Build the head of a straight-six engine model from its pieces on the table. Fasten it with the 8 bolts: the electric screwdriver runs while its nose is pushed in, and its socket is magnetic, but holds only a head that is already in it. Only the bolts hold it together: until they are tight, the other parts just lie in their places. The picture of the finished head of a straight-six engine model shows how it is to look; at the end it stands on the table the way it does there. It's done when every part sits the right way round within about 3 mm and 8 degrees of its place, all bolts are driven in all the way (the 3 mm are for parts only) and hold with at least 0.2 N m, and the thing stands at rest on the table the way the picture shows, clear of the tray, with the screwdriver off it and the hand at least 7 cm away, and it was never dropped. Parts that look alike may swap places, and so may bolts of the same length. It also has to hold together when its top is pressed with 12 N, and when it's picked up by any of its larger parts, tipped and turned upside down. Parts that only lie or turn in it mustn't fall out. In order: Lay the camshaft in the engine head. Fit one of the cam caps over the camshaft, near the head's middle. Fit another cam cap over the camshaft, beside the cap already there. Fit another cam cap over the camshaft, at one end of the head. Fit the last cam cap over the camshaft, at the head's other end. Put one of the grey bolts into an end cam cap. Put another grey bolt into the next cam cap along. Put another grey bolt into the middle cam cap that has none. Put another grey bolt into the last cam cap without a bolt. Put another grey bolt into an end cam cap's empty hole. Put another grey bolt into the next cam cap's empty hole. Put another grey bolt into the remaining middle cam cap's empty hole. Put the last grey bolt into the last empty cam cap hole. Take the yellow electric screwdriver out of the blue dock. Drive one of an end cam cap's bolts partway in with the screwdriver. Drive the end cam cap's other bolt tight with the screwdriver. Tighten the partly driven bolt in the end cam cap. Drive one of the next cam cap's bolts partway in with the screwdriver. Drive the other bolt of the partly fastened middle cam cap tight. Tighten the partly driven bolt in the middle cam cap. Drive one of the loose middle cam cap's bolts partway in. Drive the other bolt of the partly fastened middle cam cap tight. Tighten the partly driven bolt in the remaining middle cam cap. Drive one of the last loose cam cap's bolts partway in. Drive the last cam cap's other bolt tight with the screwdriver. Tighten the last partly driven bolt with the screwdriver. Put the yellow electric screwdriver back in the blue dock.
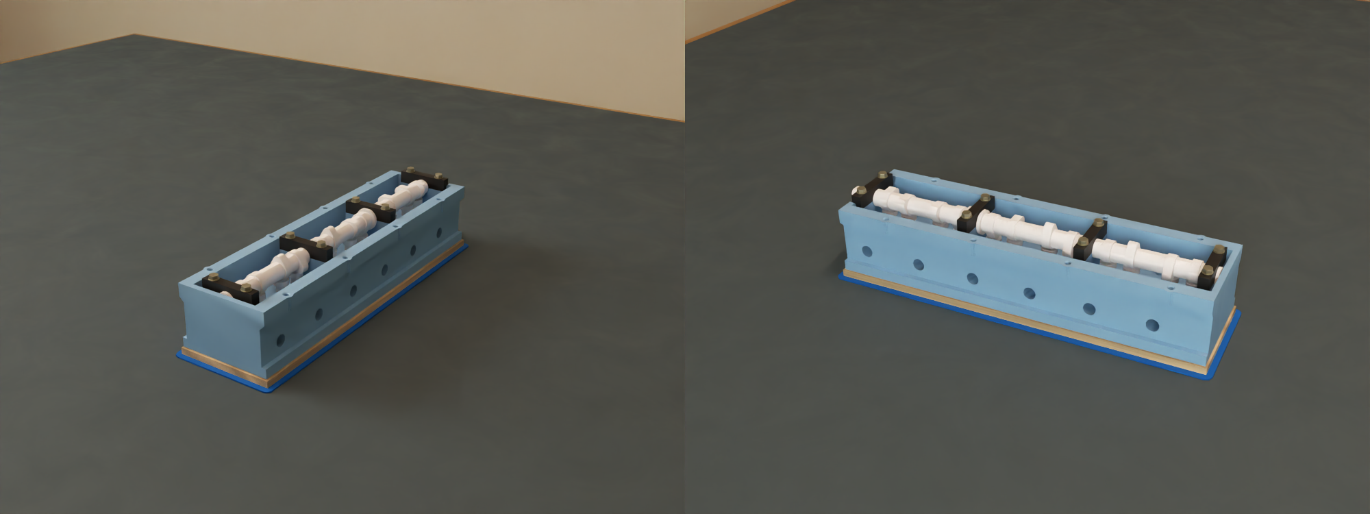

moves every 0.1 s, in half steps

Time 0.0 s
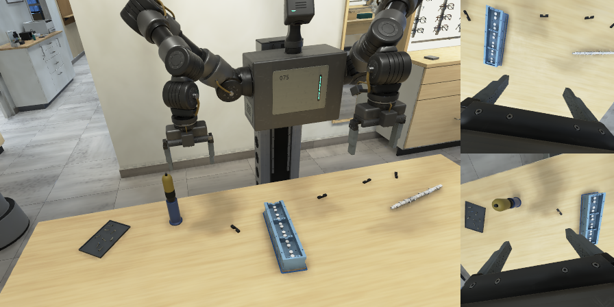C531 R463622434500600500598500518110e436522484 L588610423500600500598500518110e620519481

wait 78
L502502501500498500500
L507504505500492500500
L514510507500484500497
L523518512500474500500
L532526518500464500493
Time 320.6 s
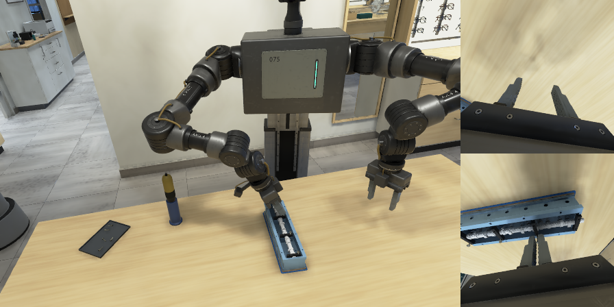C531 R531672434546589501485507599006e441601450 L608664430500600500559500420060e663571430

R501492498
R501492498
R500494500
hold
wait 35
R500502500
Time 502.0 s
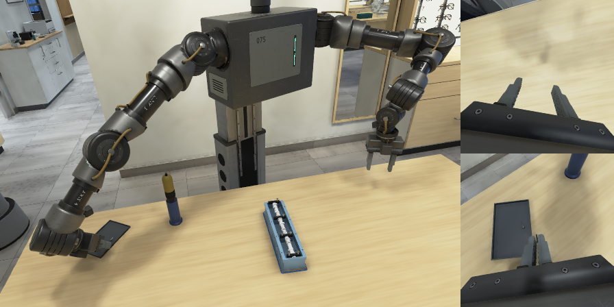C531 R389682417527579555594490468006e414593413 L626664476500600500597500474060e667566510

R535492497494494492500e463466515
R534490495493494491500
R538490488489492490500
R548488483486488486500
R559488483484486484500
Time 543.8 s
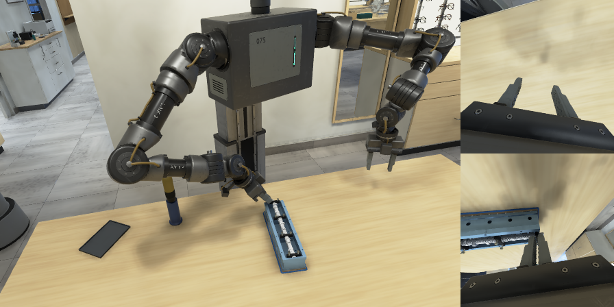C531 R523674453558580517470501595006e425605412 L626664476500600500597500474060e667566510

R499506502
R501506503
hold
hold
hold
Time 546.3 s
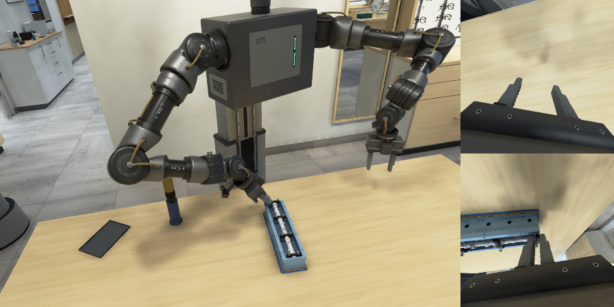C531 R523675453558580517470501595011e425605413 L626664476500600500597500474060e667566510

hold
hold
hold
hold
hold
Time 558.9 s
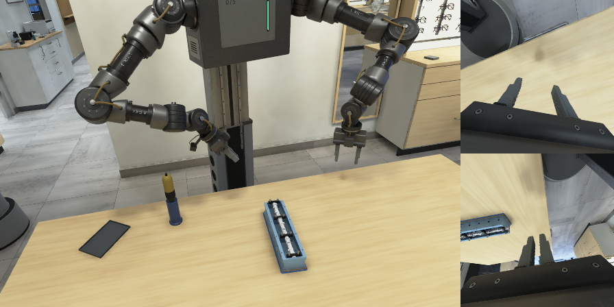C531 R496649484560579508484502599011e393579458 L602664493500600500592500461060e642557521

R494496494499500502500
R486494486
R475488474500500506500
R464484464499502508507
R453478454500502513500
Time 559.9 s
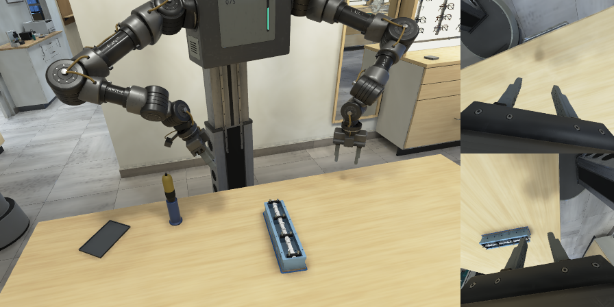C531 R474639464543590506486501599042e384557451 L602664493500600500592500461060e642557521

R417472441498502525500
R415474447498502529507
R412476456497502533500
R413482465497502533503
R420492474497502533500e504478489
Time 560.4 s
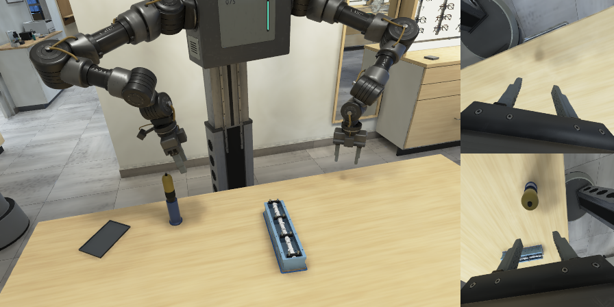C531 R453633452523597503487500599061e379545451 L602664492500600500592500461060e642557521

R428502481496502530500
R445508489498502525500
R461510497498502518500
R479510499498500512500
R493510502499500508504
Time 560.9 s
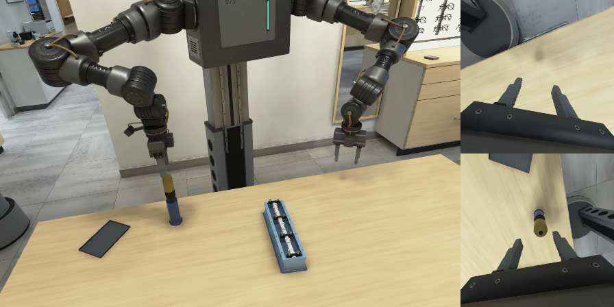C531 R438634448502600500489500599061e381544449 L602664492500600500592500461060e642557521

R499506502
hold
R500500500500500500497
hold
hold
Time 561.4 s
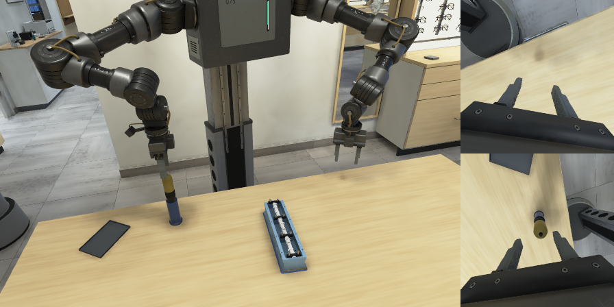C531 R438635448499600500489500599062e382545448 L602664493500600500592500461060e642557521

hold
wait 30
R499502504
R498506506
R497516509
R497526509500500500495
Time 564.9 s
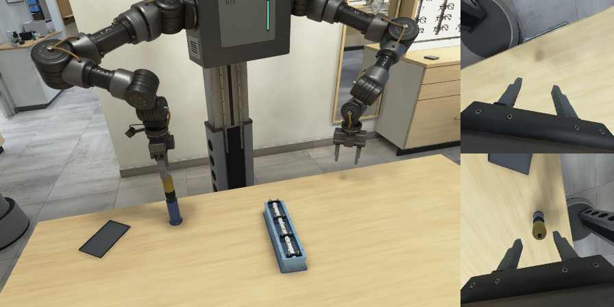C531 R438636449499600500489500599062e382546449 L602664493500600500592500461060e642557521

R498540506
R499554502500500500488
R499562502
R500564500498500499496
R500554500
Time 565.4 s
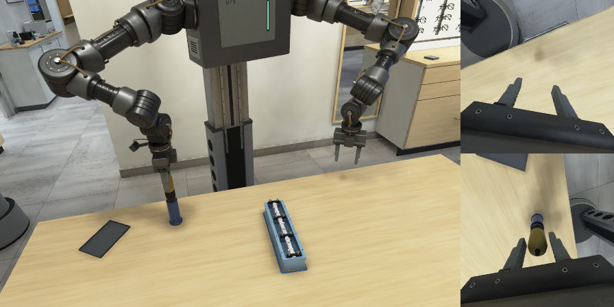C531 R438650450499600500489500599046e383553450 L602664492500600500592500461060e642557521

R499544502
R499530502
R500520500
R500510500
R500504500500500500503
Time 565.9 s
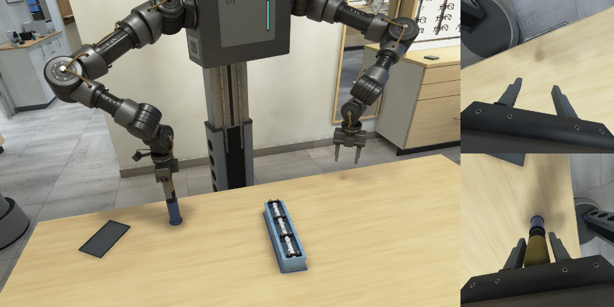C531 R437658450499600500489500599046e384557451 L602664493500600500592500461060e642557521

hold
hold
hold
R500500500500500500503
R500500500500500500495
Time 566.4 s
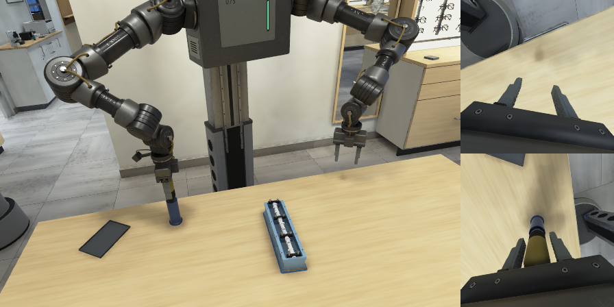C531 R437658450499600500489500599049e384557451 L602664493500600500592500461060e642557521

hold
hold
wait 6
R502500501
R502502501
R500506500
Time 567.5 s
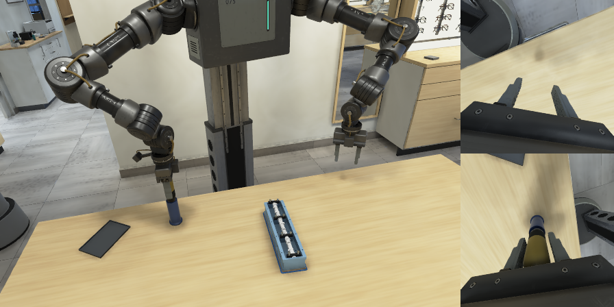C531 R438659450499600500489500599044e384557451 L602664493500600500592500461060e642557521

R500508500
R500508500
R500508500
R499500502
hold
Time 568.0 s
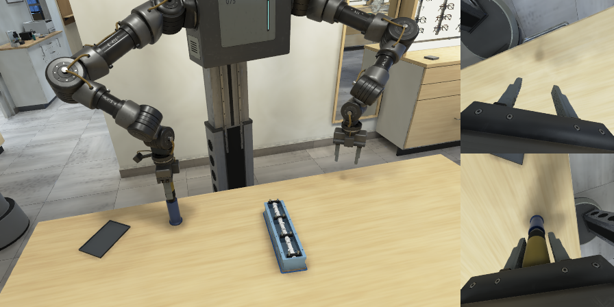C531 R438659450500600500489500599044e384558451 L602664493500600500592500461060e642557521

hold
hold
hold
R500500500
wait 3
R500500500500500500460
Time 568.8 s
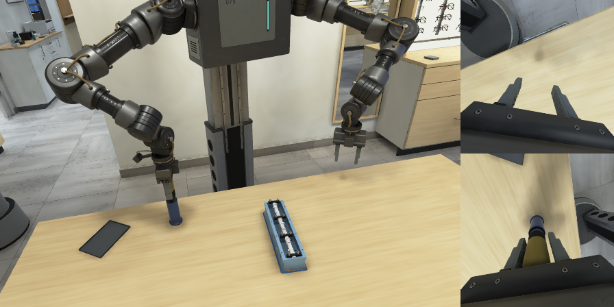C531 R438659450499600500489500599044e384558451 L602664493500600500592500461060e642557521

R500500500500500500460
R500500500500500500460
R499500502500500500490
R499500502500500500490
R499500502500500500490
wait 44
R499496502
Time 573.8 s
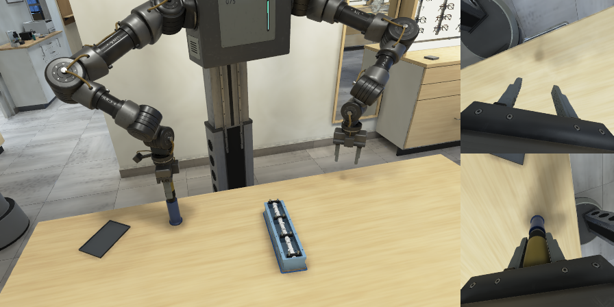C531 R438659450500600499489501599035e384558451 L602664492500600500592500461060e642557521

R500488500
R500474500
R500456500
R500442500500500500500
R499428497
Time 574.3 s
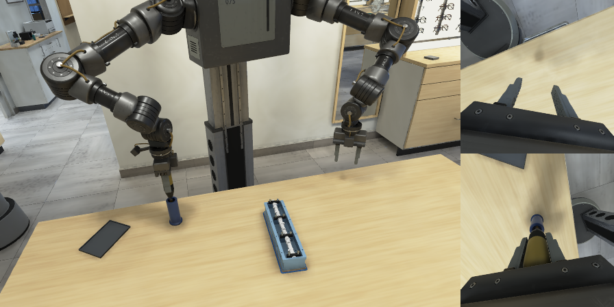C531 R438651450500600500489500599035e383554451 L601664492500600500592500461060e642557521

R501420498
R506414500
R514422496e507460479
R526436488e523460466
R540454476e539466454
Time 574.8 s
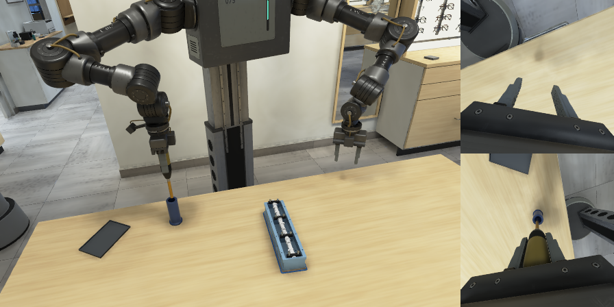C531 R440631449500600499489500599035e383543447 L601664493500600500592500461060e642557521

R556472467e558476444
R570484459e573478437
R580498454e586476435
R585504451e594470438
R585506451e593478448
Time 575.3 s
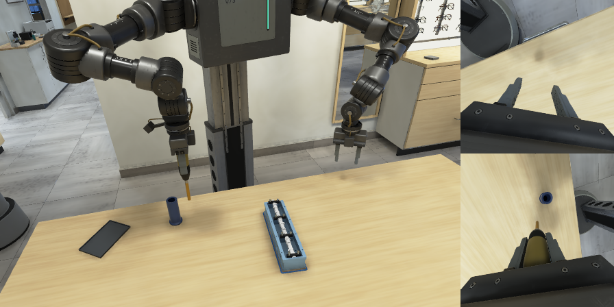C531 R458629438499600500489500599035e403537431 L602664492500600500592500461060e642557521

R584506453
R584504455
R584504455
R584502453e581500475
R584504453
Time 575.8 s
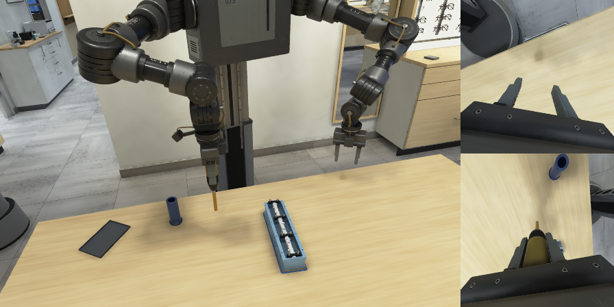C531 R478630427499600500490500599035e426537422 L601664492500600500592500461060e642557521

R584502453
R589502453
R586506454
R586506456e590502498
R584506453
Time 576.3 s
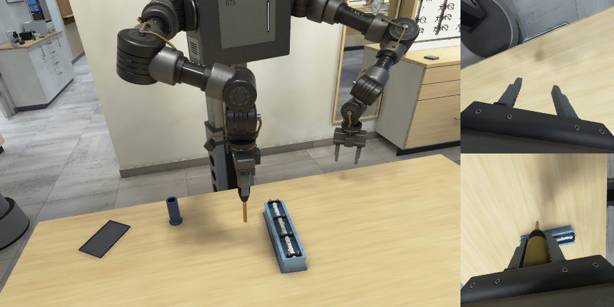C531 R503632414499600500490500599035e449538420 L602664492500600500592500461060e642558521

R585504451
R583504451
R581504452
R574510458
R563514467
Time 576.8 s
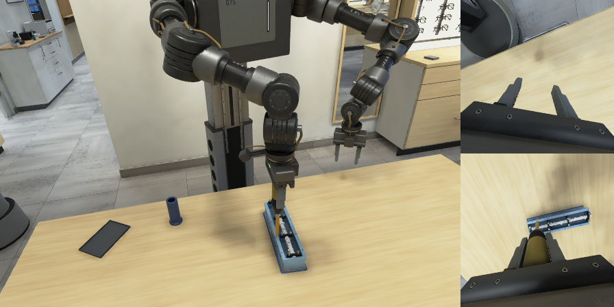C531 R523634402499600501490499599035e474540424 L602664492500600500592500461060e642558521

R550518473
R533520480
R517522489
R506520494
R503514499
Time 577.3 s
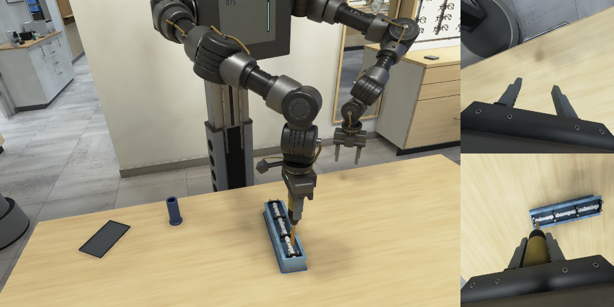C531 R533640397499600500490500599035e489545431 L602664492500600500592500461060e642558521

R500508500
hold
hold
R499498502
hold
hold
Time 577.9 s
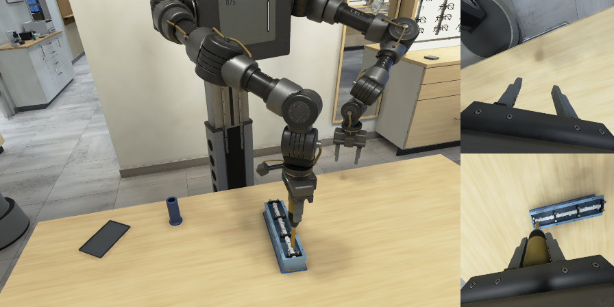C531 R533642397499600500490500599035e490546432 L602664492500600500592500461060e642558521

hold
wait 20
R501498498
R501502496
R503504492
R501504490
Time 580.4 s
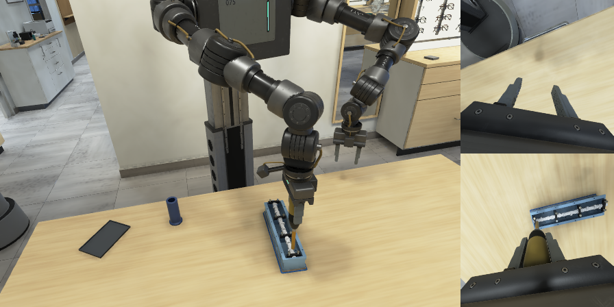C531 R533642396499600500490500599035e491547433 L602664492500600500592500461060e642558521

R503504491
R503506492
R502506494
R501508496
R501508498
